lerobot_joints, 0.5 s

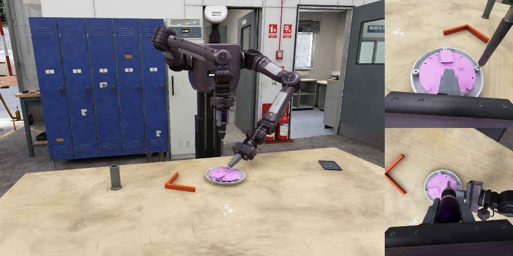R joints 111 22 -117 99 -68 16 135, 483 -84 1005, 0 1 -100, -49 87 0, 34. L joints 66 26 -123 79 15 3 -108, 524 -52 815, 37 -79 -50, -91 -42 0, 0. Torso joints 787. Base. Camera 1615 -441 1273, -95 18 -24, 19 98 -2
{"right_j1.pos": 111.3, "right_j2.pos": 22.2, "right_j3.pos": -117.2, "right_j4.pos": 98.5, "right_j5.pos": -68.1, "right_j6.pos": 16.3, "right_j7.pos": 135.3, "right_grip.pos": 31, "left_j1.pos": 65.9, "left_j2.pos": 26.4, "left_j3.pos": -122.7, "left_j4.pos": 78.8, "left_j5.pos": 15.1, "left_j6.pos": 3.1, "left_j7.pos": -107.7, "left_grip.pos": 0, "t1.pos": 786.7, "forward.pos": 0.0, "left.pos": 0.0, "turn_left.pos": 0.0}

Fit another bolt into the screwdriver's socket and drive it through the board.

{"right_j1.pos": 108.0, "right_j2.pos": 24.2, "right_j3.pos": -119.2, "right_j4.pos": 99.2, "right_j5.pos": -65.9, "right_j6.pos": 12.5, "right_j7.pos": 133.8, "right_grip.pos": 0, "left_j1.pos": 66.7, "left_j2.pos": 18.7, "left_j3.pos": -121.2, "left_j4.pos": 72.3, "left_j5.pos": 6.9, "left_j6.pos": 1.1, "left_j7.pos": -103.8, "left_grip.pos": 0, "t1.pos": 786.9, "forward.pos": -0.1, "left.pos": 0.0, "turn_left.pos": 0.0}
